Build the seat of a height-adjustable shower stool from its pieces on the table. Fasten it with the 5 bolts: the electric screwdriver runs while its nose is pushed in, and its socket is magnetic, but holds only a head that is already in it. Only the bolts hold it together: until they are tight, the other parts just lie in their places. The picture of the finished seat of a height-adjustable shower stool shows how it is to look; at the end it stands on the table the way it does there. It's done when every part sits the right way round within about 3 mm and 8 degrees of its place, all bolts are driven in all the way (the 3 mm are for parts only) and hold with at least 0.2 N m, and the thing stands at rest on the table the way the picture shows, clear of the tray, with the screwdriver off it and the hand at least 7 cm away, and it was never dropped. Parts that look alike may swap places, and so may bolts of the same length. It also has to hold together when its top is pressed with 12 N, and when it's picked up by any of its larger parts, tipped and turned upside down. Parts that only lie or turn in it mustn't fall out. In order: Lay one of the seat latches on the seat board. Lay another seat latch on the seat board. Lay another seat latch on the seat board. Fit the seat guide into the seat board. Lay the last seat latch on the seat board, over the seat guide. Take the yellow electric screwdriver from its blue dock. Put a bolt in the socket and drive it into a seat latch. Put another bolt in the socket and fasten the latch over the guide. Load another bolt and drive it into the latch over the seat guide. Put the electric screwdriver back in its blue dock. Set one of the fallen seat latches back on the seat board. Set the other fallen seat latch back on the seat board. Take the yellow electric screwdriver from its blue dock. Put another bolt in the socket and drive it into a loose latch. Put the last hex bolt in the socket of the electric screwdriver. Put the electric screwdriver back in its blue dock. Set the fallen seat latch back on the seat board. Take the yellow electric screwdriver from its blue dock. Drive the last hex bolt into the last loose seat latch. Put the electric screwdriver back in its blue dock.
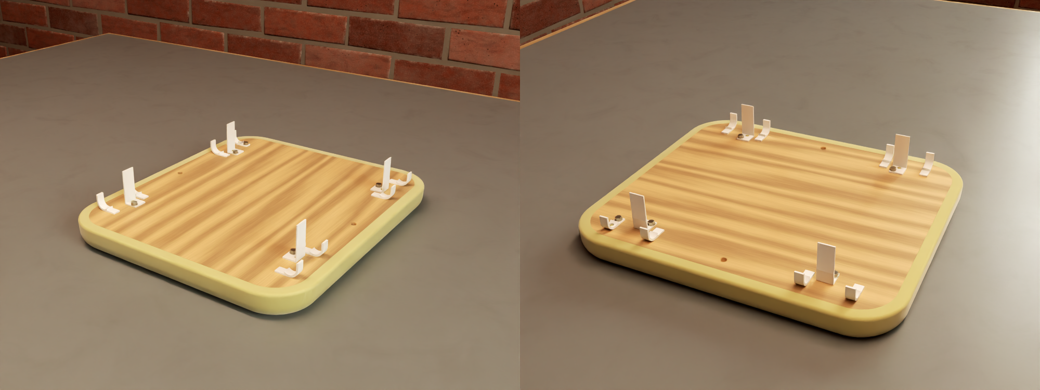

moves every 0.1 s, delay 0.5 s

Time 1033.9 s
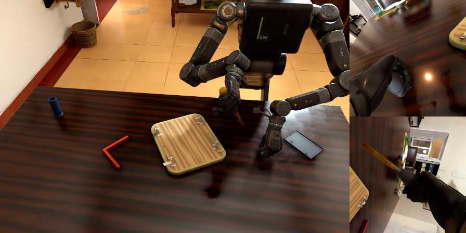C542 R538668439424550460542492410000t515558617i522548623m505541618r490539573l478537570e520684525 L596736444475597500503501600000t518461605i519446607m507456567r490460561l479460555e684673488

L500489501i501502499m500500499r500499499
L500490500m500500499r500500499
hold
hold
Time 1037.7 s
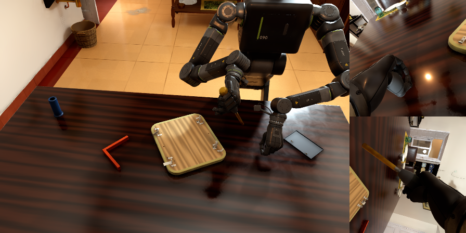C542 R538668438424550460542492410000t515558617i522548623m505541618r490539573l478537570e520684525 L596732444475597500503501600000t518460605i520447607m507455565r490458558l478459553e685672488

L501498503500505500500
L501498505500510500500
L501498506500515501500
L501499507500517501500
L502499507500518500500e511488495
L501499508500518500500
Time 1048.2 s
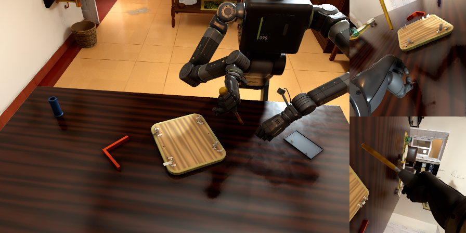C542 R538668439424550460542492410000t516558617i525546622m505541619r490539573l478537570e519684525 L596717455487597522588501547000t518465606i518442608m506457574r490460566l479461559e691642478

B500454500
B500450500
R500498501t504507496 B500445500
B500441500
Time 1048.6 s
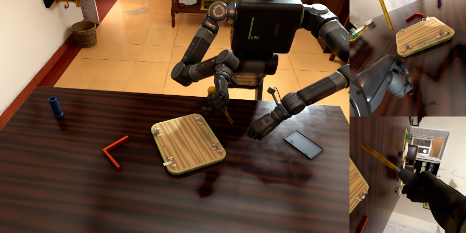C542 R526668440424550460542492410000t517558617i525546622m505541619r490539573l478537570e509684526 L584717457487597522588501547000t518465606i518442608m506457574r490460566l479461559e682642479

B500439500
B500436500
B500435500
B500434500
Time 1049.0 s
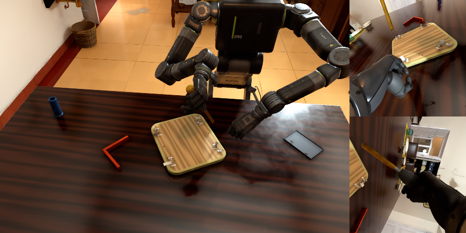C542 R506668442424550459543492410000t517558617i525546622m505541619r490539573l478537570e489684528 L564717459487597522588501547000t518465606i518442608m506457574r490460566l479461559e662642481

B500433500
B500433500
B501432500
B501433500
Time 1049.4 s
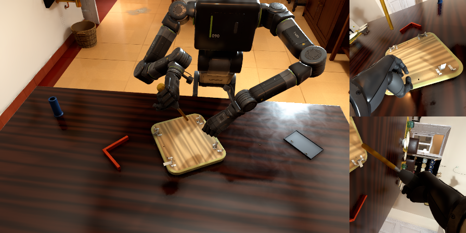C542 R478668445424550459543492410000t517559617i525546622m505541619r490539573l478537570e463684531 L537717462487597522588501547000t518465606i518442608m506457574r490460566l479461559e636642484

B500435500
Rt504507497 B500438500
B500441500
B500445500
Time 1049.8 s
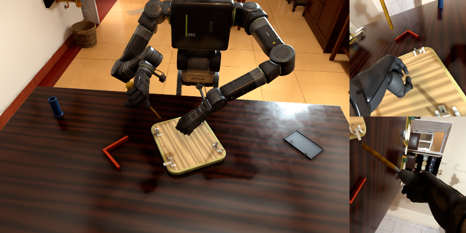C542 R449668448424550459543492410000t517559617i525546622m505541619r490539573l478537570e434684534 L508717465487597522588501547000t518465606i518442608m506457574r490460566l479461559e607642487

B500449500
B500453500
B500457500
B500463500
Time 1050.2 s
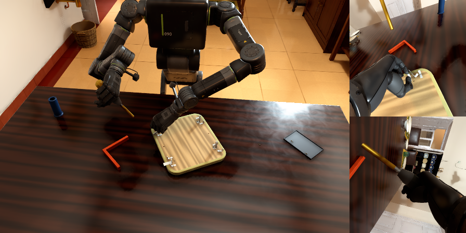C542 R421668451424550459543492410000t517558617i525546622m505541619r490539573l478537570e406684537 L480717468488597522588500547000t518465606i518442608m506457574r490460566l479461559e579642490

B500469500
B500475500
B500481500
B500487500
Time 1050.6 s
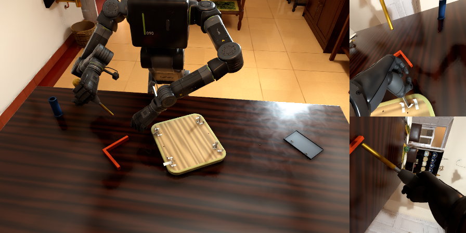C542 R400668453424550459543492410000t517558617i525546622m505541619r490539573l478537570e384684539 L459717470488597522588500547000t518465606i518442608m506457574r490460566l479461559e557642492

B500493500
hold
hold
hold
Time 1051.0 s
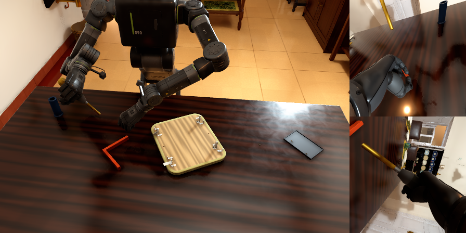C542 R387668455424550459543492410000t517558617i525546622m505541619r490539573l478537570e370684541 L446717471488597522588500547000t518465606i518442608m506457574r490460566l479461559e543642494

hold
hold
hold
hold
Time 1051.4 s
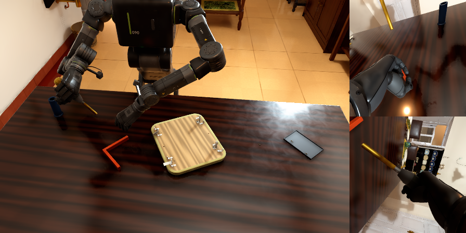C542 R385668455424550459543492410000t517558617i525546622m505541619r490539573l478537570e366684541 L443717472488597522588500547000t518465606i518442608m506457574r490460566l479461559e539642494

hold
Rt505508496
hold
hold
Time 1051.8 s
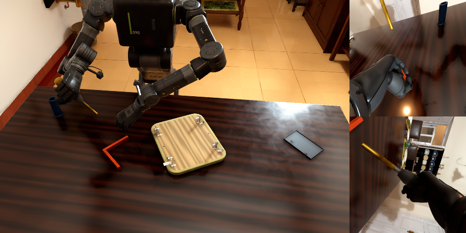C542 R385668455424550459543492410000t517558617i525546622m505541619r490539573l478537570e366684541 L443717472488597522588500547000t518465606i518442608m506457574r490460566l479461559e539642494

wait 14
Rt505508495
hold
hold
Rt505508496
hold
hold
hold
hold
hold
hold
hold
Rt505509495
hold
hold
hold
hold
hold
hold
hold
hold
hold
hold
hold
R507498500 L505499501500498500500
R521498498 L513498500500492500500
R535498496 L523497500500487500500
R545497495 L530496500500484500500
R545497495 L534496500500482500500
R534497497 L534496499500480500500
R520498499 L533496499500480500500
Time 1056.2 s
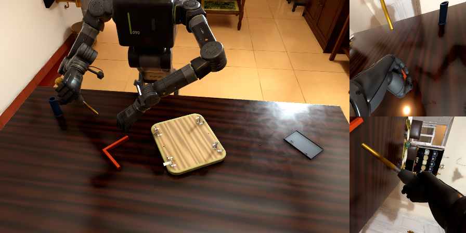C542 R387668455424551459543492410000t517559617i525546622m505541619r490539573l478537570e366684541 L444717472487597522587500549000t518465606i518442608m506457574r490460566l479461559e539641494

R508499501 L531496499500481500500
L531498499500481500500
L531498499500481500500
R500498501 L532499500500481500500e522505517
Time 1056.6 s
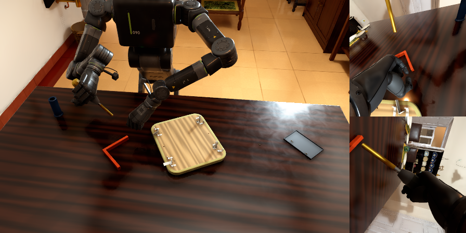C542 R404668452424550459543492410000t517559617i525546622m505541619r490539573l478537570e378685533 L457716471482597518572500569000t518465606i518442608m506457574r490460566l479461559e550639497

L532499500500481499500
L532499500500481499500
L531499500500481500500
L531500500500481500500
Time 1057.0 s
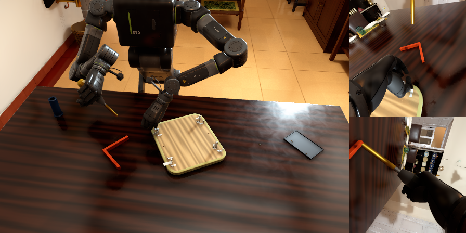C542 R407668452424550459543492410000t517559617i525546622m505541619r490539573l478537570e382685531 L471715470477597512550501587000t518465606i518442608m506457574r490460566l479461559e564644505

L532501500500480500500
L532501500500481499500
L532501499500481499500e511498513
L532501499500481500500
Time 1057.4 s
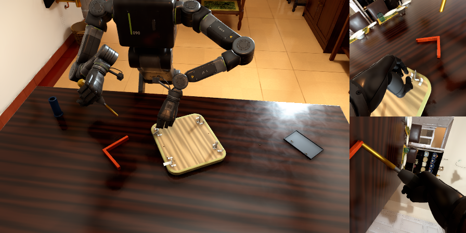C542 R407668452424550459543492410000t517559617i525546622m505541619r490539573l478537570e382685531 L484714470475597505523501597000t518465606i518442608m506457574r490460566l479461559e573646513

L531501500500481500500
Rt506509495 L532502500500481499500
L532500499500481499500
L531501500500481500500
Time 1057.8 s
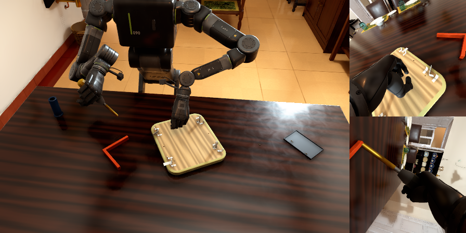C542 R408668452424550459543492410000t517559617i525546622m505541619r490539573l478537570e382685531 L498715469475597498495501600000t518465606i518442608m506457574r490460566l479461559e579647520

L531501500500480500500e506497507
L530502501500480499500
L530501499500481499500
L530501499500481500500
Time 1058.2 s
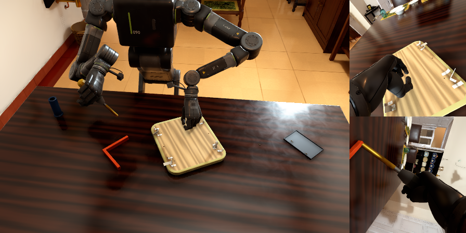C542 R408668452424550459543492410000t517559617i525546622m505541619r490539573l478537570e382685531 L512716468476597491467501595000t518465606i518442608m506457574r490460566l479461559e584647526

L531501499500481500500
L531502499500481499500
L530503499500481499500
L530504500500480500500
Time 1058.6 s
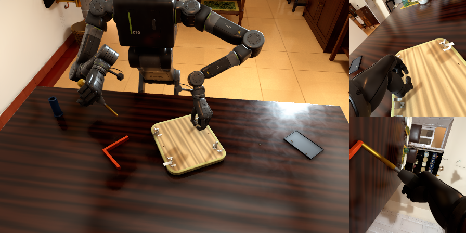C542 R408668452424550459543492410000t517559617i525546622m505541619r490539573l478537570e382685531 L525717468480597485442501581000t518465606i518442608m506457574r490460566l479461559e586646529

L530503500500480500500e501497501
L530501499500481499500
L530502498500481499500
L530505500500481500500
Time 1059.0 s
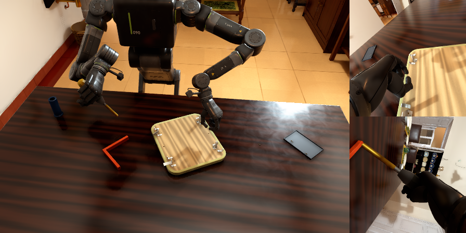C542 R408668452424550459543492410000t517559617i525546622m505541619r490539573l478537570e382685531 L538718467485597480422501562000t518465606i518442608m506457574r490460566l479461559e588646532

L530505499500481500500
L531505500500480499500
L530505500500481499500
L530505500500481500500
